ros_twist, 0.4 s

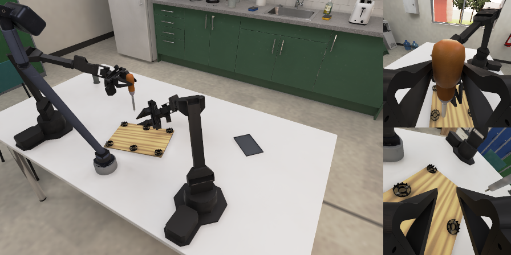R 246 -8 877, -43 77 -47, 59 64 50, 30. L 286 39 1064, 20 -96 -17, -98 -21 2, 37. Camera -491 -757 1633, 68 40 -62, 52 -86 0

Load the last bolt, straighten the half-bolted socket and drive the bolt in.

right_twist: {linear: {x: 0.002, y: -0.024, z: -0.030}, angular: {x: -0.09, y: -0.49, z: 0.51}}
right_gripper: {position: 0.036}
left_twist: {linear: {x: 0.000, y: 0.000, z: 0.000}, angular: {x: 0.00, y: 0.00, z: 0.00}}
left_gripper: {position: 0.032}
